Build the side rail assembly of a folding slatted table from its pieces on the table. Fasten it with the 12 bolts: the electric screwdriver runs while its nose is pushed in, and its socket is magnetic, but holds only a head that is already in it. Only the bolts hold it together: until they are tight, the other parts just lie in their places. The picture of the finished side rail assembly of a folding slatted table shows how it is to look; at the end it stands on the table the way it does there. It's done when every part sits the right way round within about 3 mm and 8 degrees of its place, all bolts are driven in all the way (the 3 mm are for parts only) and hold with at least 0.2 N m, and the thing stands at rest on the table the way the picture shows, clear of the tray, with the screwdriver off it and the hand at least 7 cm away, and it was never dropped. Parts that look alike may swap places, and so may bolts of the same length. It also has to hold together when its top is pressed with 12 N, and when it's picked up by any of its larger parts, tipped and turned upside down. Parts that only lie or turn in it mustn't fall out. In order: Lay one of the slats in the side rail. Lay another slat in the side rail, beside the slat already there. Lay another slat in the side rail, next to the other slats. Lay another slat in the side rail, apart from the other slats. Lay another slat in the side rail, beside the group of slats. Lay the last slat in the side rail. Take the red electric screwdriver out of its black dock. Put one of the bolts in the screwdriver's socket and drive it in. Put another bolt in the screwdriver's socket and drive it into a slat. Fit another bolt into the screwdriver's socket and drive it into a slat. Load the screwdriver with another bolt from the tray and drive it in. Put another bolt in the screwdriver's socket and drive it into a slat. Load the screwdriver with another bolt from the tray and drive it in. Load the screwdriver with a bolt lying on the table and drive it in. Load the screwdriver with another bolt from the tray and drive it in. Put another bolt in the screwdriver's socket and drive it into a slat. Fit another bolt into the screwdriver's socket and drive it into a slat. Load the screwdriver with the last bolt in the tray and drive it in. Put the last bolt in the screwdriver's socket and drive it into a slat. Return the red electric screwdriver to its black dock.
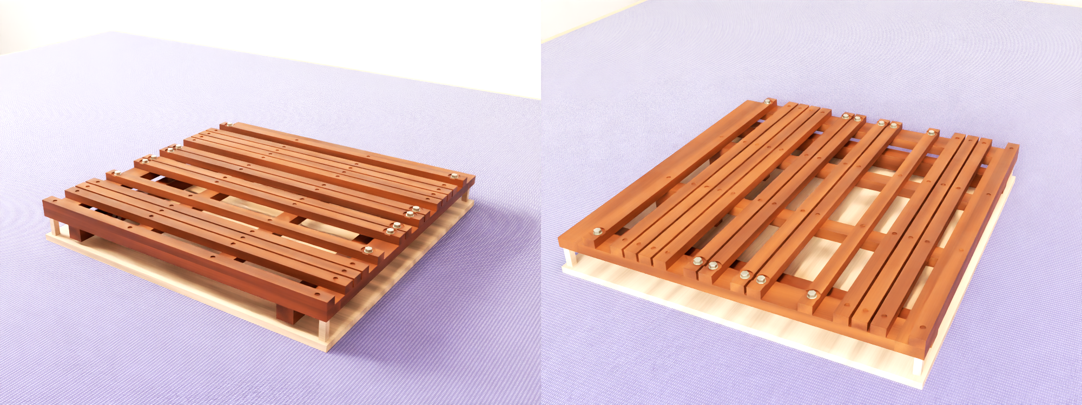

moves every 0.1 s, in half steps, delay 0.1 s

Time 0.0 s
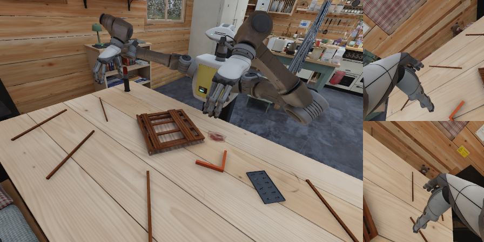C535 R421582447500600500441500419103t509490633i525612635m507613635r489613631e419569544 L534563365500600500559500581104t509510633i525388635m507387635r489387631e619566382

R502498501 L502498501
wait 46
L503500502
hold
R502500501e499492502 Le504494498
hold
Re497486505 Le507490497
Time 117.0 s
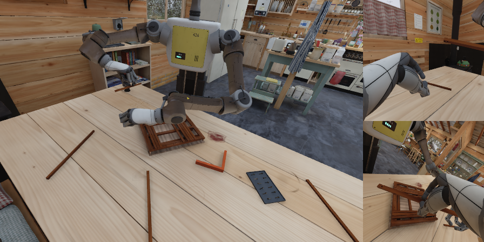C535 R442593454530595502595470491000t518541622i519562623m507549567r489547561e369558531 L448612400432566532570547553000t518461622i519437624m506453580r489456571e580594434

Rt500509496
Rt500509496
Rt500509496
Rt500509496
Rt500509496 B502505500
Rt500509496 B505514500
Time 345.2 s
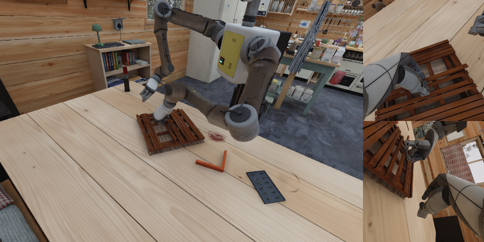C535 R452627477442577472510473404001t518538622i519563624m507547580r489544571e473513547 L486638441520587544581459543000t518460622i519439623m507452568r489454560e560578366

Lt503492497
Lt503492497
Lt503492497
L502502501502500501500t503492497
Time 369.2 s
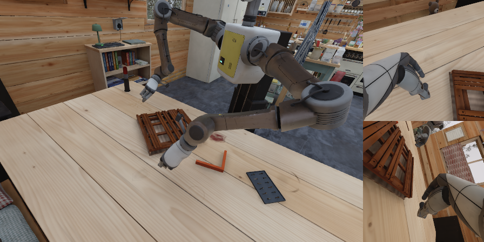C535 R452627477442577472510473404001t518538622i519563624m507547580r489544571e473513548 L501634365489582556561462569008t517467623i519432624m507453580r489457571e606544349

L562496411492480502500
L566494413492482502500
L569494416492482502500
L569494420490482501500
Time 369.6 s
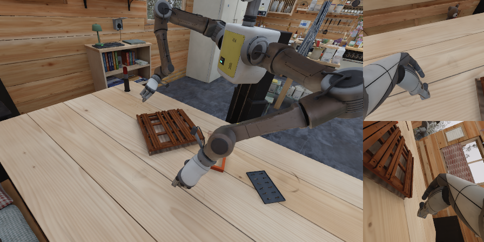C535 R452627476442577472510473404001t518538622i519563624m507547580r489544571e473513548 L513634347481585550552466578008t517467623i519432624m507453580r489457571e613536349

L571494421488482500500
L571492421488482500500
L573492420488482500500
L574492423486484501500
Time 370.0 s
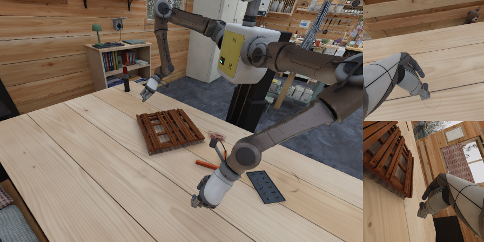C535 R452627477442577472510473404001t518538622i519563624m507547580r489544571e473513548 L529633327474588539540473588008t517467623i519432624m507453580r489457571e620525352

L576494427484486500500
L581494427484486500500
L581494427485486498500
L583496428483486497500
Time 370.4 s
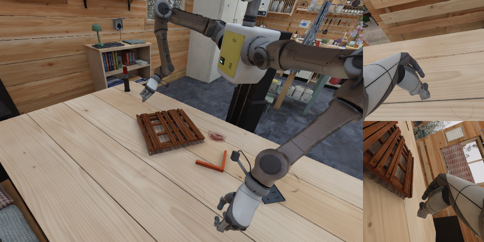C535 R452627477442577472510473404001t518538622i519563624m507547580r489544571e473513548 L545632310471592526531483594008t517467623i519432624m507453580r489457571e626522354

L582500430482486499500
L583506431482486499500e542530509
L581516434485490498500
L575526437488492497500
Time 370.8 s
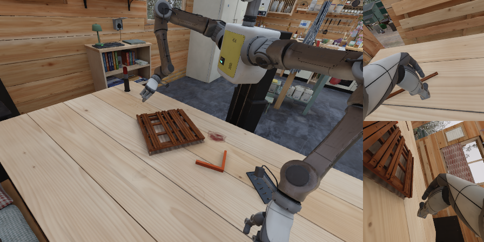C535 R452627477442577472510473404001t518538622i519563624m507547580r489544571e473513548 L562633294471595512521494598008t517467623i519432624m507453580r489457571e634527356

L559540452489494498500
L540550468494496499500
L521544485
L507528497
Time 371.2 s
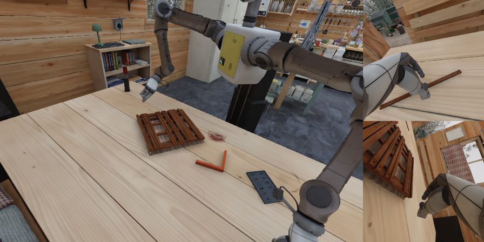C535 R452627476442577472510473404001t518538622i519563624m507547580r489544571e473513548 L573641285472596506518499598008t517467623i519432624m507453580r489457571e639537357

L502516504
L502508504
L502506504
L503504502
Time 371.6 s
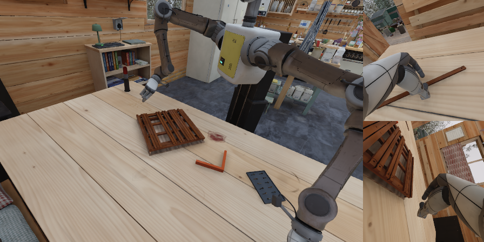C535 R452627477442577472510473404001t518538622i519563624m507547580r489544571e473513548 L574647284472596506518499598008t517467623i519432624m507453580r489457571e639543357

hold
L501498503
L501498503
hold
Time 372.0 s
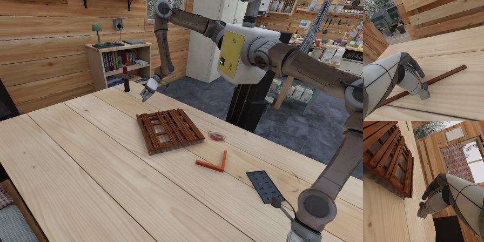C535 R452627476442577472510473404001t518538622i519563624m507547580r489544571e473513548 L574647284472596506518499598008t517467623i519432624m507453580r489457571e639544357

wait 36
L502498504
L501506505498500499500
L501514505
L500518504
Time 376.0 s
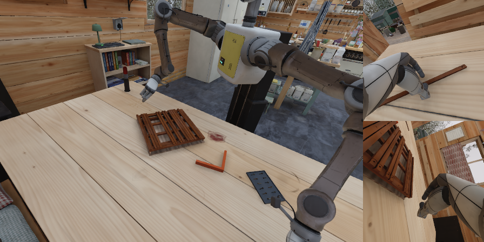C535 R452627477442577472510473404001t518538622i519563624m507547580r489544571e473513548 L574649284473596505518500598008t517467623i519432624m507453580r489457571e639546357

L501516503
L502512504
L502506504
hold
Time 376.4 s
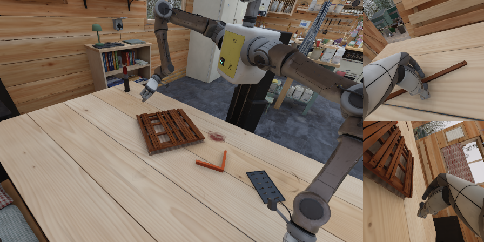C535 R452627476442577472510473404001t518538622i519563624m507547580r489544571e473513548 L574652284473596505518500598008t517467623i519432624m507453580r489457571e639549357

Li499499500
L502500501t501497500i500503500
Lt501494500i500505500
Li501505500
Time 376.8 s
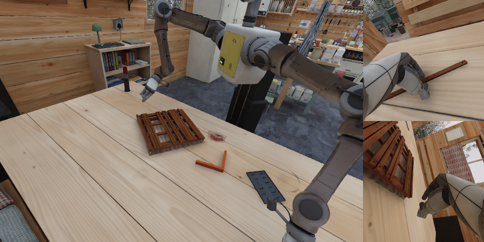C535 R452627477442577472510473404001t518538622i519563624m507547580r489544571e473513548 L573653284473596505518500598005t517464623i518434624m507453580r489457571e639549357

Lt501494500i501505500
Lt501494500i501505500
Lt500498499i500502499
Lt500495497i500505497m500500499r500500498
Lt501491496i501509495m500500496r500500497
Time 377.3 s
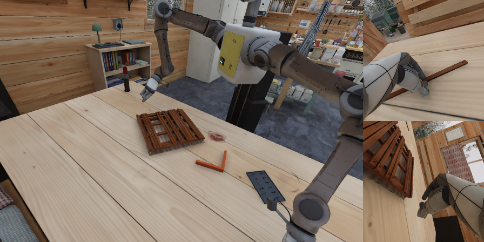C535 R452627477442577472510473404001t518538622i519563624m507547580r489544571e473513548 L574653284473596505518500598000t518461623i519437624m507453580r489457571e639549357

Lt501490496r500500497
Lt501491497m500500497r500500497
Lt501491497m500500497r500500497
Lt501491497m500500497r500500497
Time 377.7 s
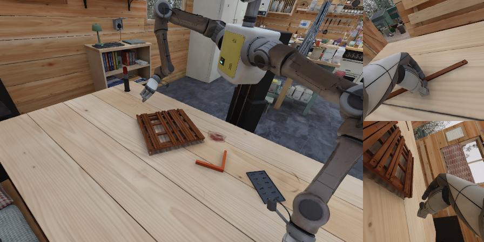C535 R452627477442577472510473404001t518538622i519563624m507547580r489544571e473513548 L574653284473596505518500598000t518460622i519438623m507453576r489456568e639549357

Lt501491497m500500497r500499497
L501496503t501491497m500500497r500499497
L501494503t501491497m500500497r500499497
L501492503t501491497m500500497r500499497
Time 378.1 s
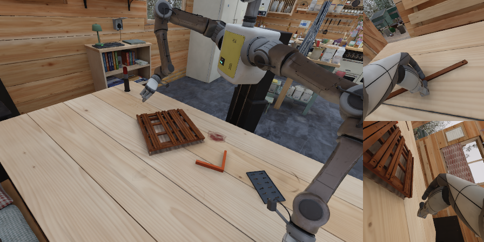C535 R452627477442577472510473404001t518538622i519563624m507547580r489544571e473513548 L573653284473596505518500598000t518460622i519438623m507453571r489455563e639549357

L503488502t500491497m500499497
L503486502t500492497r500499498
L501482503t500492497r500499499
L501478503t500492497i502509496
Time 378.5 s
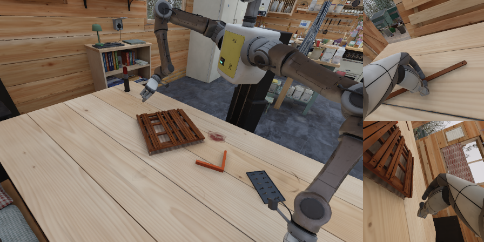C535 R452627476442577472510473404001t518538622i519563624m507547580r489544571e473513548 L574651284473596505518500598000t518459622i519438623m507452568r489454560e639547357

L502478504t500492497
L502486504t500492497
Lt500491497
Lt500491497
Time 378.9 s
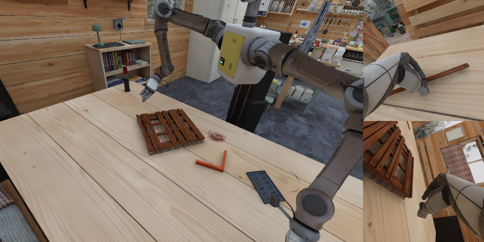C535 R452627477442577472510473404001t518538622i519563624m507547580r489544571e473513548 L574648284473596505518500598000t518459622i520438623m507452568r489454560e639544357

L502496501t500491496
Lt500491496
Lt500491496
Lt500492497
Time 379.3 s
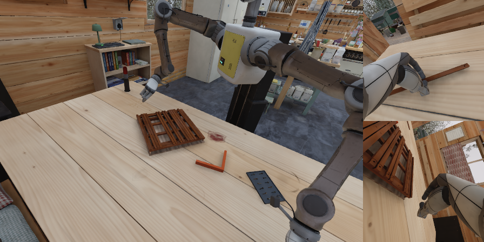C535 R452627476442577472510473404001t518538622i519563624m507547580r489544571e473513548 L574648284473596505518500598000t518459622i520438623m507452568r489454560e639544357

Lt500492497
Lt500491497
Lt500491496
Lt500491496
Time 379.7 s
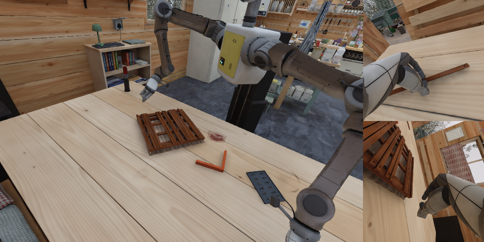C535 R452627477442577472510473404001t518538622i519563624m507547580r489544571e473513548 L574648284473596505518500598000t518459622i520438623m507452568r489454560e639544357

Lt500491496
Lt500491497
Lt500491497
Lt500491496
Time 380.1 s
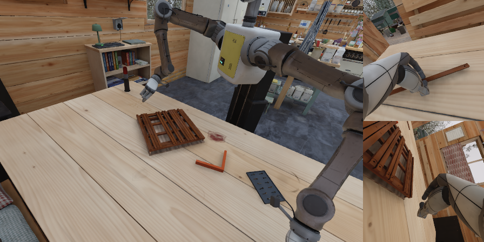C535 R452627477442577472510473404001t518538622i519563624m507547580r489544571e473513548 L574648284473596505518500598000t518459622i520438623m507452568r489454560e639544357

Lt500491496
Lt500492496
Lt500492496
Lt500491496
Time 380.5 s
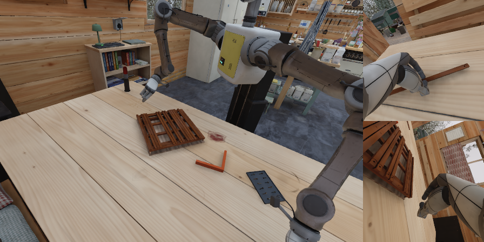C535 R452627477442577472510473404001t518538622i519563624m507547580r489544571e473513548 L574648284473596505518500598000t518459622i520438623m507452568r489454560e639544357

Lt501491497
Lt501491497
Lt501491496
Lt501491496
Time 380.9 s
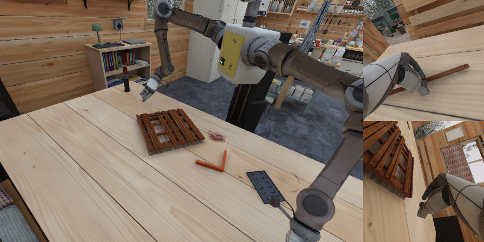C535 R452627477442577472510473404001t518538622i519563624m507547580r489544571e473513548 L574648284473596505518500598000t518459622i520438623m507452568r489454560e639544357

Lt501491496
Lt501491496
Lt501491496
Lt501491496
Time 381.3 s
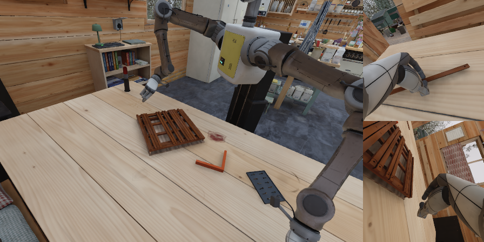C535 R452627477442577472510473404001t518538622i519563624m507547580r489544571e473513548 L574648284473596505518500598000t518459622i520438623m507452568r489454560e639544357

Lt501491497
Lt501491497
Lt501491496
Lt501491496
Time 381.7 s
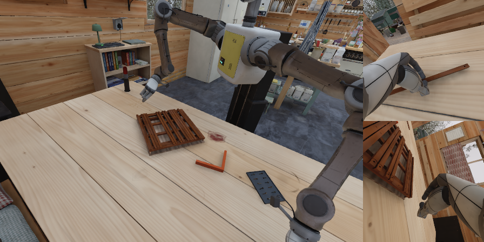C535 R452627477442577472510473404001t518538622i519563624m507547580r489544571e473513548 L574648284473596505518500598000t518459622i520438623m507452568r489454560e639544357

R505500499498500499500 Lt501491496
R516502493495498492500 Lt501491496
R529504482491496483500e493520519 Lt501491496
R541504474486496473500e492532537 Lt501491496
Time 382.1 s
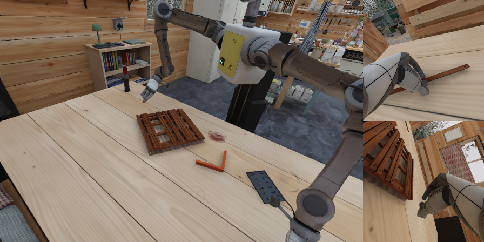C535 R455628474447579469509469405001t518538622i519563624m507547580r489544571e472515550 L574648284473596505518500598000t518459622i520438623m507452568r489454560e639544357

R551498465480494467500e491544550 Lt501491496
R558490462477492461500e492554568 Lt501491496
R555476463475492457500e496560581 Lt501491496
R551464470473490456500e501570596 Lt501491497
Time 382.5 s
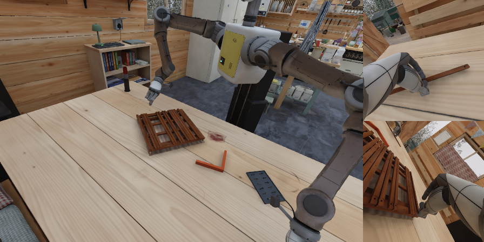C535 R467626466471585456502454411001t518538622i519563624m507547580r489544571e471524562 L574648284473596505518500598000t518459622i520438623m507452568r489454560e639544357

R536448482472490458500e510574608 Lt501491497
R520438502475490460500e522578618 Lt501491496
R502436524478492463500 Lt501491496
R482428550482494471500 Lt501491496
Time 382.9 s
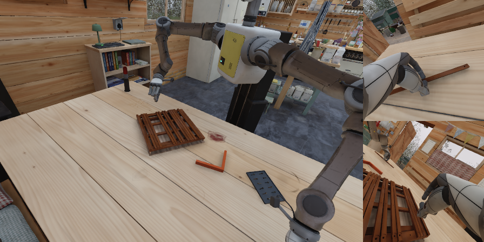C535 R473614464498581441492441419001t518538622i519563624m507547580r489544571e474537585 L574648284473596505518500598000t518459622i520438623m507452568r489454560e639544357

R466436580491496476500 Lt501491496
R454446608500500481500 Lt501491496
R445456630510506487500e582550624 Lt501491496
R443466650520512491500e586528614 Lt501491496
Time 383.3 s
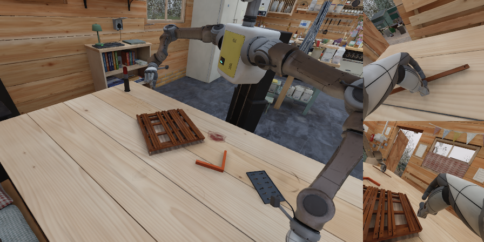C535 R463602485509581441484443419001t518538622i519563624m507547580r489544571e488547613 L574648284473596505518500598000t518459622i520438623m507452568r489454560e639544357

R447474662527518493500e588514602 Lt501491496i501508496
R451480671534522494500e589502593 Lt501491496
R457478677538524495500e586486579 Lt501491496
R464478674540526496500e579478566 Lt501491496
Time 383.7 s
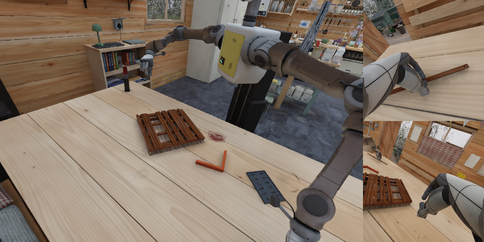C535 R452598520505592460469464412001t518538622i519563624m507547580r489544571e506547633 L574648284473596505518500598000t518459622i519438623m507452568r489454560e639544357

R470474666541528497500e570470554 Lt501491496
R480474651540528499500e560468543 Lt501491496
R487470630536526498500e550468533 Lt501491496
R492468607531524500500e539470524 Lt501491496
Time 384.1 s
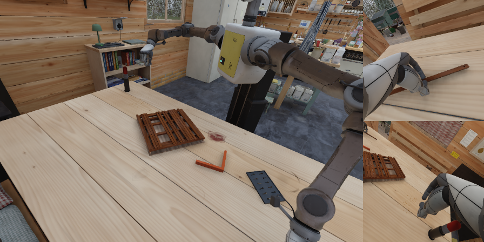C535 R447593552501599486451488413001t518538622i519563624m507547580r489544571e520541643 L574648284473596505518500598000t518459622i519438623m507452568r489454560e639544357

R495472586526520499500e530474516 Lt501491496
R499480560519514500500 Lt501491496
R498484534512508500500e509490505 Lt501491496
R500492516 Lt501491496
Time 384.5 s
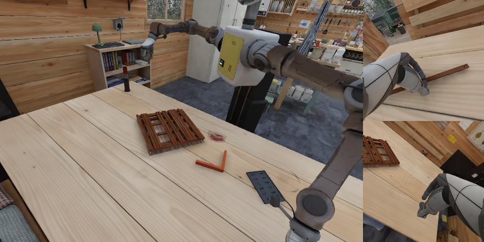C535 R446588566500600499442499419001t518538622i519563624m507547580r489544571e525536645 L574647284473596505518500598000t518459622i519438623m507452568r489454560e639544357

Lt501491496
Lt501491496
Lt501491496
Lt501491496
Lt501491496
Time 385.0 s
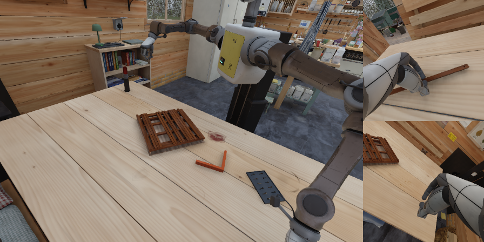C535 R446588567500600500442500419001t518538622i519563624m507547580r489544571e525536645 L574648284473596505518500598000t518459622i519438623m507452568r489454560e639544357

Lt501491496
Lt501491496
Lt501491496
Lt501491496
Lt501491496
Lt501491496
Lt501491496
Lt501491496
Lt501491496
Lt501491496
Lt501491496
R502500497 L501488503t501491496
R501500487 L499470502t501491496
R497500477 L484456507t501491496
R495502474499500502500 L454454514499502502500t501491496
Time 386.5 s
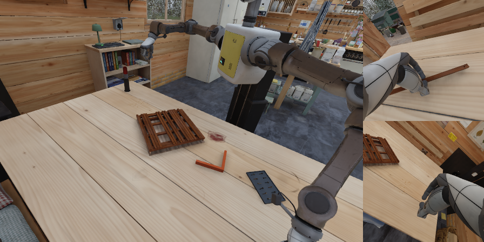C535 R446588564500600500442500419001t518538622i519563624m507547580r489544571e524537645 L573644284473596505518500598000t518459622i519438623m507452568r489454560e639542357

R493502468496500502500 L427464524499504502500t501491496
R493502461496498502500 L409480532499506502500t501491496e452484483
R493504454495498501500 L402494539499508502500t501491496
R493502449492498502500 L400498543499510502500t501491496
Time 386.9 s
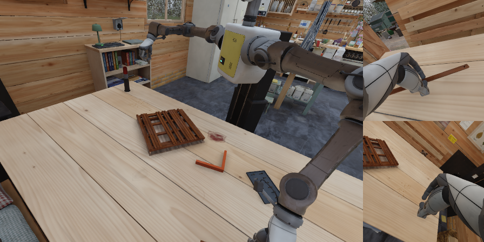C535 R444589555499600498443498418001t518538622i519563624m507547580r489544571e518543641 L554638290472596505522501598000t518459622i519438623m507452568r489454560e630536353

R494504448489498503500 L403502549502512501500t501491496
R491502448488498504500 L404498552503514499500t501491496
R491504448488498504500 L406496556504516500500t501491496
R491504448488498504500 L409494562505518499500t501491496
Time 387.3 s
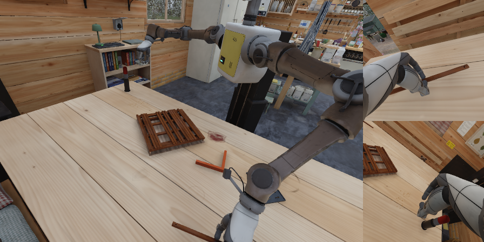C535 R442590544498600491444491418001t518538622i519563624m507547580r489544571e514549638 L535639299472596509530500596000t518459622i519438623m507452568r489454560e623539352

R492504447488498504500 L415492568508520498500t501491496
R492504447488498504500 L418488570508522498500t501491497
R492504447488498504500 L423482575508526498500
R491502448488498504500 L428478578510530499500t501491496
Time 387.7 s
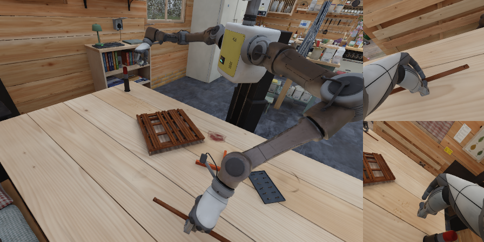C535 R440591532495598483445483418001t518538622i519563624m507547580r489544571e509557632 L517638313476595518544494590000t518459622i519438623m507452568r489454560e614542350

R491502448488498504500 L433474581510534499500t501491496
R492504447488498504500 L437470586510536499500t501491496
R492504447488498504500 L444468585511536502500t501491496
R492502447488498504500 L452466583511538502500t501491496
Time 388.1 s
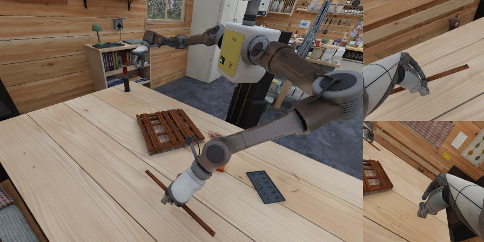C535 R437592519493596474447474419001t518538622i519563624m507547580r489544571e503566624 L501632333483593532567487573000t518459622i519438623m507452568r489454560e605540349

R492502447488498504500 L459464580508540502500t501491496
R491504448488498504500 L464464576508538502500t501491496
R491504448488496504500 L468466574507538504500t501491496
R492504447488498504500 L473464572506540506500t501491496
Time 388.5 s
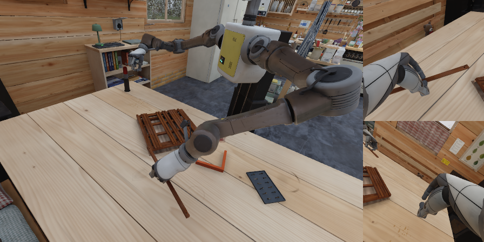C535 R435593507491593465450466420001t518538622i519563624m507547580r489544571e499573616 L492625350492591540585486551000t518459622i519438623m507452568r489454560e599536348

R492504447488498504500 L478464571506540506500t501491496
R492502447488498504500 L482464569506538506500t501491496
R492502447488498504500 L484464565505538508500t501491496
R492502447488498504500 L485464563504538509500t501491496
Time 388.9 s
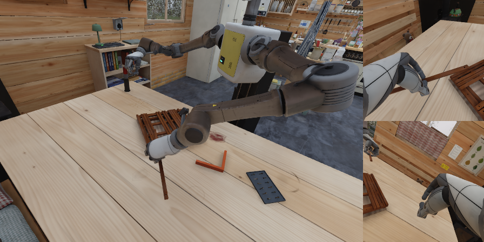C535 R433594494490590458452458423001t518538622i519563624m507547580r489544571e496580607 L488618364499590545596489524000t518459622i519438623m507452568r489454560e594535348

R492504447486498503500 L489464561504538509500t501491496
R491504445489498503500 L492464560504538509500t501491496
R491504445489498503500 L493464559504538512500t501491496
R490502447488498504500 L494464557504538512500t501491496e477510503
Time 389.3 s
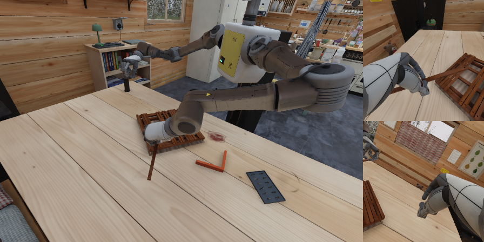C535 R431595482489586450454451425001t518538622i519563624m507547580r489544571e494585597 L485611377505589546600497496000t518459622i519438623m507452568r489454560e591536348

R491502448488498504500e492530451 L497464556503538511500t501491496
R494504448488498504500 L497464556502538513500t501491496e476516502
R492506447488498504500 L498468555502538513500t501491497
R490498447488500504500 L497462552503536514500t501491497
